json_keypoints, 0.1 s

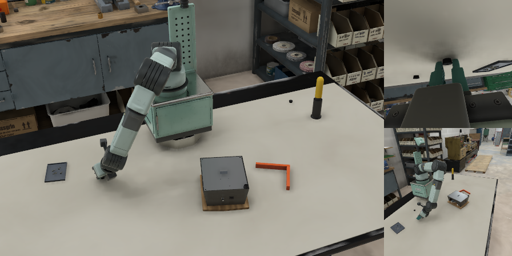R 164 -367 21, -65 -17 -74, 26 -97 0, 17. Camera 1723 -533 1198, -79 28 -54, 35 94 -3
{"arm": {"points": [242.4, -346.5, 110.0, 159.4, -349.4, 21.4, 169.0, -385.5, 21.5]}}

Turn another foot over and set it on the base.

{"arm": {"points": [219.4, -352.8, 126.8, 157.2, -351.7, 22.9, 165.7, -384.1, 22.8]}}
